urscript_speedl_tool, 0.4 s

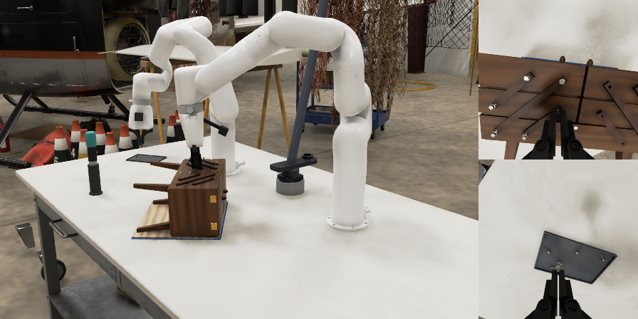R -438 554 2273, -5 98 -21, 100 4 -3, 2. L -140 453 1590, 7 100 0, 7 0 -100, 6. Camera 635, 0 27 96, 100 2 0

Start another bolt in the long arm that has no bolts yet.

speedl(in_tool([0.000, 0.000, 0.000, 0.00, 0.00, 0.00]), a=5) # right
rq_move(255) # right
speedl(in_tool([0.011, -0.022, 0.002, -0.15, -0.01, 2.09]), a=5) # left
rq_move(255) # left
